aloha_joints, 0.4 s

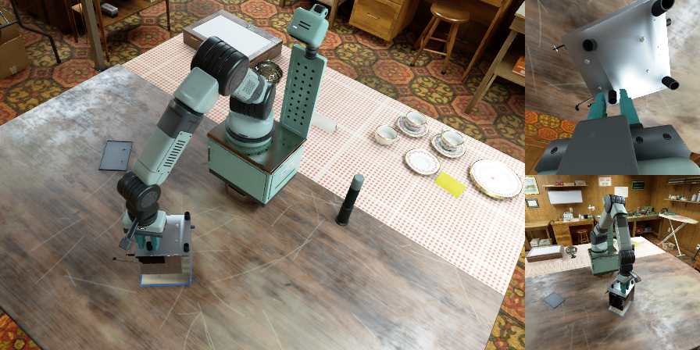R joints -18 38 -17 102 16 43 141, 488 17 207, -1 0 -100, -53 85 0, 26. Camera 862 542 1198, -58 -33 -75, -59 80 10
[-0.320, 0.668, -0.304, 1.777, 0.275, 0.746, 2.460, 0.28]

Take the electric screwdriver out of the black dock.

[-0.320, 0.604, -0.306, 1.757, 0.234, 0.824, 2.491, 0.28]
